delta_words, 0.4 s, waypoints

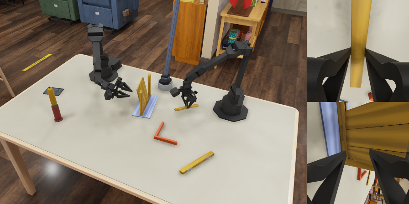R -141 972 1322, 90 43 -5, 43 -90 -6, 38. L 209 1034 1279, 0 100 -6, 34 -5 -94, 21. Camera 1843, 0 62 79, 100 0 0

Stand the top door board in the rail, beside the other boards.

R right 4 up 51 near 60 tipnear 27 ccw 6 tipleft 2 close 11 L left 37 up 28 near 63 tipnear 19 cw 4 tipright 1 close 4
